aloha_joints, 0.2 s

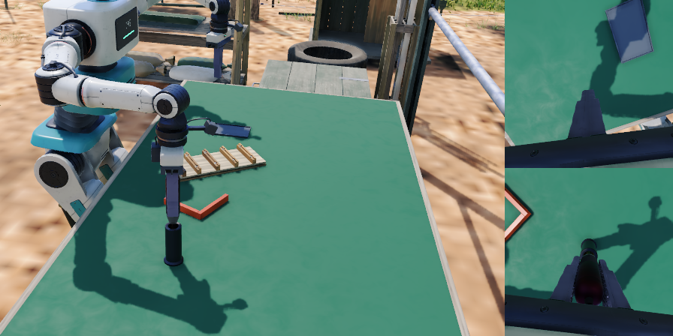R joints 89 73 -84 61 -93 94 -26, 450 -612 917, 0 0 -100, 23 -97 0, 33. L joints 121 71 -120 120 98 -85 -148, 379 330 923, 0 0 -100, -23 -97 0, 0. Torso joints 330. Base. Camera 729 -1654 1598, -9 88 -47, 99 13 6
[2.117, 1.244, -2.102, 2.088, 1.711, -1.480, -2.581, 0.00, 1.553, 1.270, -1.468, 1.065, -1.615, 1.646, -0.445, 0.26, 0.330, 0.000, 0.000, 0.000]

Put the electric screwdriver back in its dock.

[2.117, 1.245, -2.102, 2.089, 1.711, -1.480, -2.581, 0.00, 1.529, 1.278, -1.470, 1.077, -1.608, 1.618, -0.439, 0.00, 0.330, 0.000, 0.000, 0.000]
